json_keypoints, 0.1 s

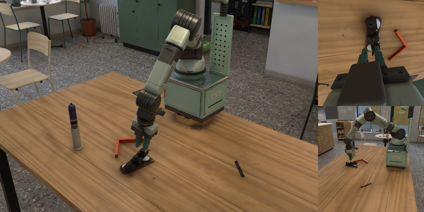R 485 112 110, -1 -22 -98, 18 -96 21, 24. Camera 1294 985 883, -65 -62 -45, -69 73 -1
{"arm": {"points": [485.3, 138.0, 227.5, 480.6, 133.3, 105.7, 488.4, 91.1, 114.9]}}

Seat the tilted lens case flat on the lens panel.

{"arm": {"points": [489.2, 133.1, 217.8, 477.9, 120.0, 97.1, 486.8, 78.7, 108.7]}}
